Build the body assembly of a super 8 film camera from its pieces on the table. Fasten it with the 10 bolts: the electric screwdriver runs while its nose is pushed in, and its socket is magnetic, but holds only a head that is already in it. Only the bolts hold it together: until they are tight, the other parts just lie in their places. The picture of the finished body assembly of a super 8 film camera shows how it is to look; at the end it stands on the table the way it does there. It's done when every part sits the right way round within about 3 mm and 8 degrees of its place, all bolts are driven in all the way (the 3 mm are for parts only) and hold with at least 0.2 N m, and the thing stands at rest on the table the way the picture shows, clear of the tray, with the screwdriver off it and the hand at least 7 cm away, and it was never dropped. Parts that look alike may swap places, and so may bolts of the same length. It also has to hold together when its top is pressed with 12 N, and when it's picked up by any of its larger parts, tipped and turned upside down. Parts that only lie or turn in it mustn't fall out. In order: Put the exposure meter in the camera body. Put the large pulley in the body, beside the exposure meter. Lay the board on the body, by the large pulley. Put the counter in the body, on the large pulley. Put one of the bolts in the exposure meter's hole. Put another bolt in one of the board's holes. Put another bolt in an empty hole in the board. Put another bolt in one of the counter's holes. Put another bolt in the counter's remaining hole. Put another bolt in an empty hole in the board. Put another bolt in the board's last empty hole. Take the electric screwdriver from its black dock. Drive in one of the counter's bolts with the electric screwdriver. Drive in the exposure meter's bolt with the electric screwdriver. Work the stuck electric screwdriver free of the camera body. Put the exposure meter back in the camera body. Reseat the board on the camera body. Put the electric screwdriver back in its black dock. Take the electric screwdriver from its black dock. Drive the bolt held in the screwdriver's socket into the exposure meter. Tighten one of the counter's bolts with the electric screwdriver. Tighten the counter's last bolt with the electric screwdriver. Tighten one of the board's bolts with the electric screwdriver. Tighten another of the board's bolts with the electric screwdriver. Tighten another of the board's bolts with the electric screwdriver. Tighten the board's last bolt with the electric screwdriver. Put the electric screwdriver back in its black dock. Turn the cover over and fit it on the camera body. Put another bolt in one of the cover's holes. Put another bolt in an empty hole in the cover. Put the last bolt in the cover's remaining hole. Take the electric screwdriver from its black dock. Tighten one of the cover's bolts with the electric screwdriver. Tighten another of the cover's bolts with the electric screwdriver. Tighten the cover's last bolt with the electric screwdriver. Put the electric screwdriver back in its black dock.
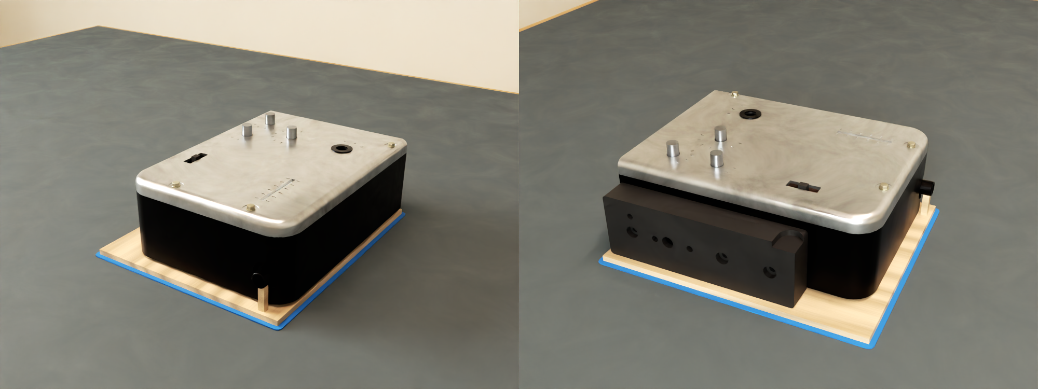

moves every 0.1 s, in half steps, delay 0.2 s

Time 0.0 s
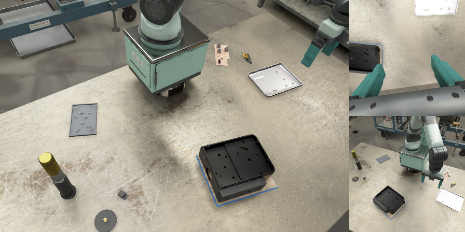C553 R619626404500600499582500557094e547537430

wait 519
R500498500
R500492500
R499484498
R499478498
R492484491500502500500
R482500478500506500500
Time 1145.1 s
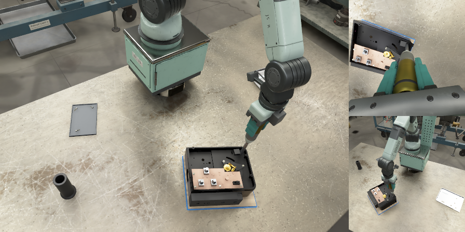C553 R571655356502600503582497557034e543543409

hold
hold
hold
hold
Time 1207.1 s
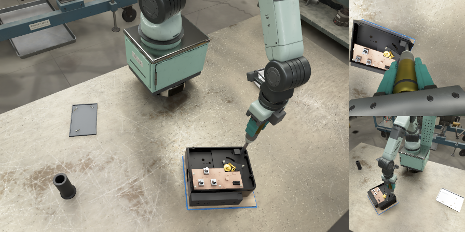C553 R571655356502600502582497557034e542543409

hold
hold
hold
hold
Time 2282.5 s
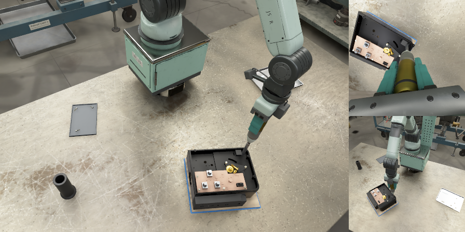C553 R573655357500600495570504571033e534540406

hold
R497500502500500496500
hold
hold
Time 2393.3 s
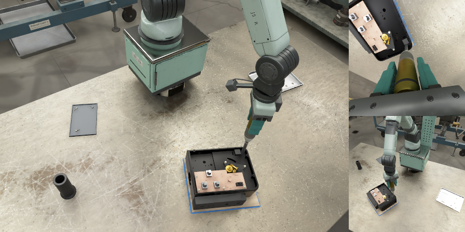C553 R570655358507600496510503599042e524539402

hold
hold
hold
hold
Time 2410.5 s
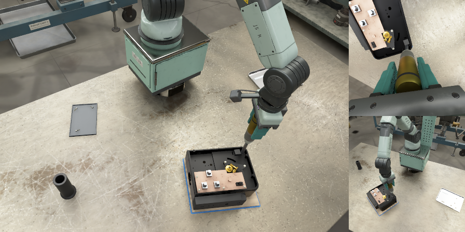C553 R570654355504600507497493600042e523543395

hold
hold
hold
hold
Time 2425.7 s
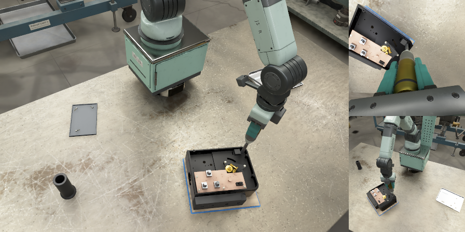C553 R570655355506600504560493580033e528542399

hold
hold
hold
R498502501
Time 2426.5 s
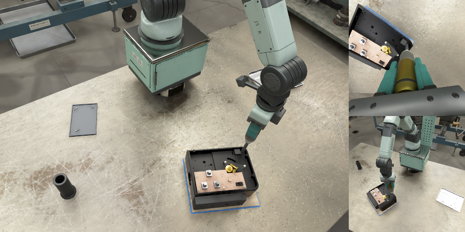C553 R570655355506600505560492580033e528542399

hold
R501502502503500501500
hold
hold
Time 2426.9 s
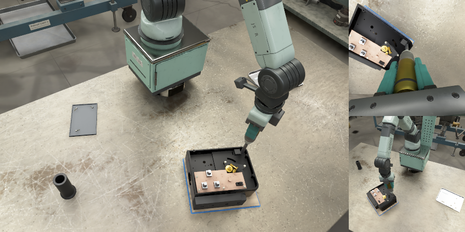C553 R570655354507600506560491580033e527542398

hold
hold
hold
hold
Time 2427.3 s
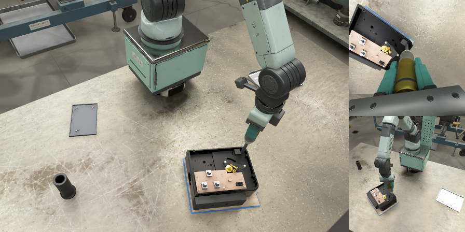C553 R570655354507600506560491579033e526542397

hold
hold
hold
R500500500
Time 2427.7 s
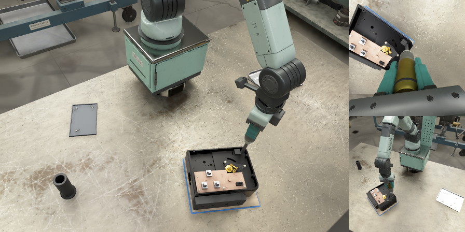C553 R570655354507600507560490580033e527542398

R499500498503500498500
R496500498505500497500
R496500498505500497500
R499500498505500497500
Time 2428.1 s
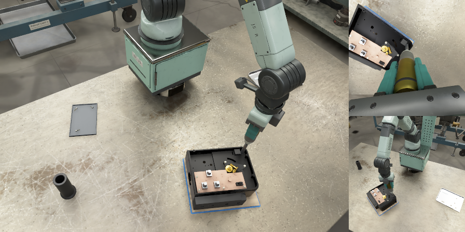C553 R569655354508599507560489579033e526542397

hold
hold
hold
hold
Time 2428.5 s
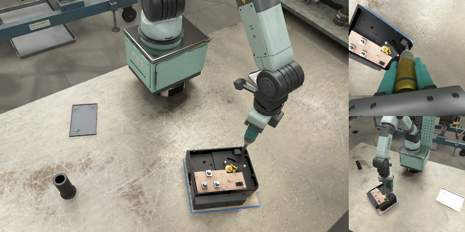C553 R569654353508599508560488579033e525543396

R499498498
R501498502
hold
hold
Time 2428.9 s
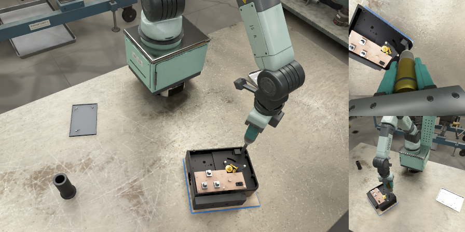C553 R569654353508599508560488579033e525543396

hold
hold
hold
hold
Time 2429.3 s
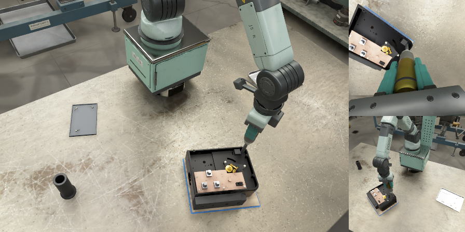C553 R569654353509599508560488579033e525543396

hold
hold
hold
hold
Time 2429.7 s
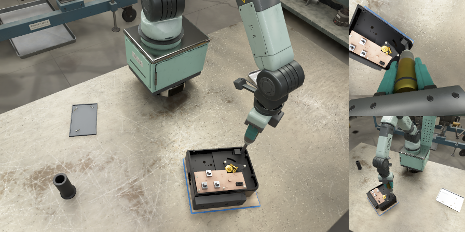C553 R569654353509599508560488579033e525543396

hold
R500502500
R501500502
hold
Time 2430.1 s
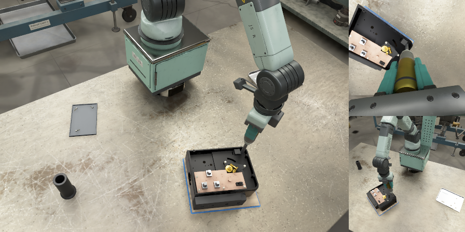C553 R569654353508599508560488579033e525543396

R501498502
hold
R500502500
R501500502
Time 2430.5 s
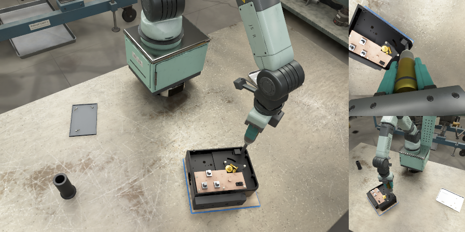C553 R569654353509599509560488579033e525543396

hold
hold
R498500501
hold
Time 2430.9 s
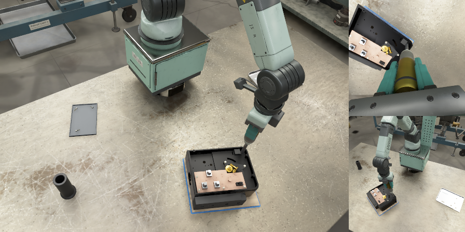C553 R569654353509599508560488579033e525543396

hold
hold
hold
hold
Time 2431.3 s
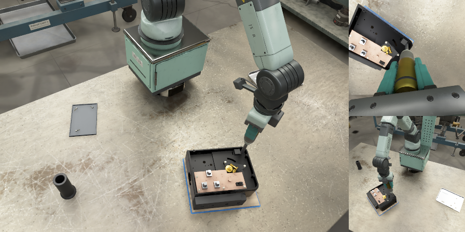C553 R569654353509599508560488579033e525542396

R500500500
hold
hold
hold
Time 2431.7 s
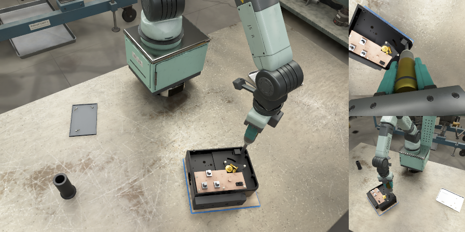C553 R569654353509599508560488579033e525542396

hold
hold
hold
hold
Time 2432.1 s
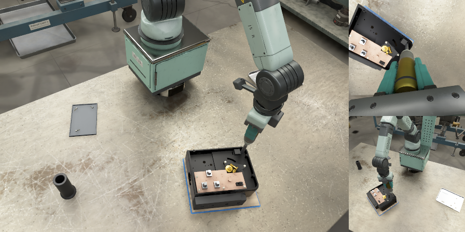C553 R569654353509599509560487579033e525543396

hold
hold
hold
hold
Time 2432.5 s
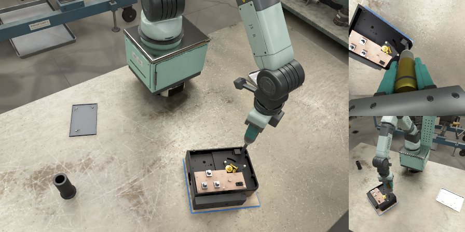C553 R569654353509599508560488579033e525542396

hold
hold
hold
hold
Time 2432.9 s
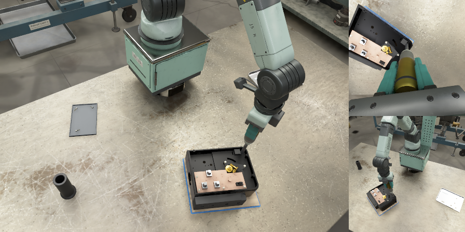C553 R569654353509599508560488579033e525542397

hold
hold
hold
hold
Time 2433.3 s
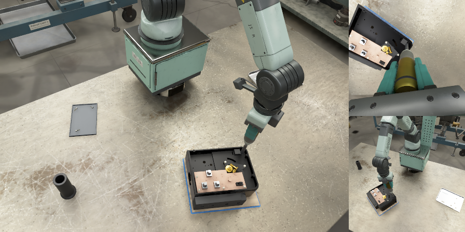C553 R569654353509599509560488579033e525542396

R501504502
R501502502
hold
hold
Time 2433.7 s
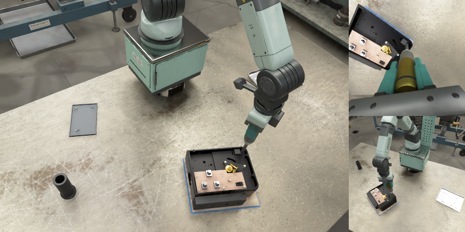C553 R569654353509599509560488579033e525542396

hold
hold
hold
hold
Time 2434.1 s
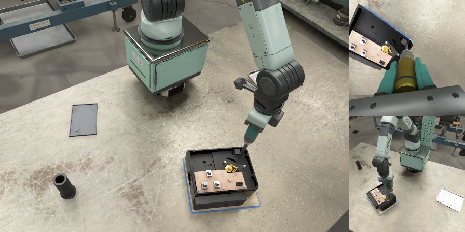C553 R569654353509599509560488579033e525542396

hold
hold
hold
hold
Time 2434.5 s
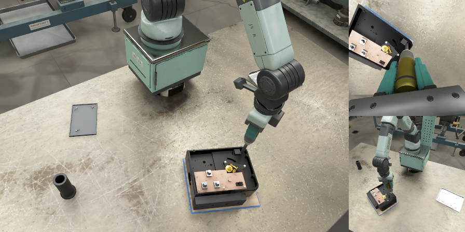C553 R569654353509599509560488579033e525542396

hold
hold
hold
hold
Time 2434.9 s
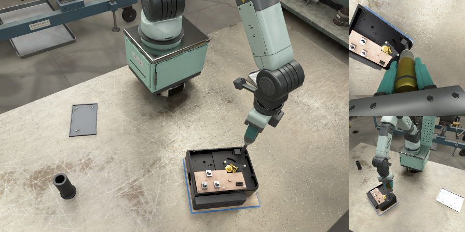C553 R569654353509599509560488579033e525542396

hold
hold
hold
hold
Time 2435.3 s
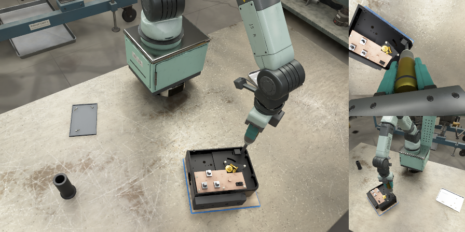C553 R569654353509599509560487579033e525542396

hold
hold
hold
hold
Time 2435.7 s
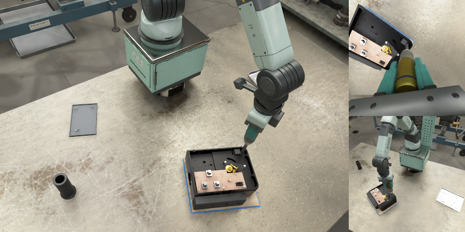C553 R569654353509599509560488579033e525542396

R501504502
R501502502
hold
R501504502
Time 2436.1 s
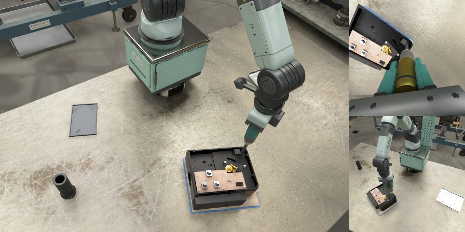C553 R569654353509599508560488579033e525542397

R501502502
hold
hold
hold
